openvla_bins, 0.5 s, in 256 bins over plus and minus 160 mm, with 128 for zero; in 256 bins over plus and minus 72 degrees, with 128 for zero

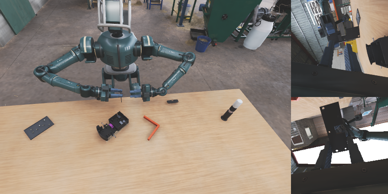R -163 -24 899, 96 5 29, -16 -76 64, 32. L -93 -20 926, -99 9 -14, 3 92 38, 22. Base. Camera 863, 6 -65 -75

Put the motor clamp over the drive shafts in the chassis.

128 128 128 128 128 128 63 129 128 127 170 125 134 52 128 128 128
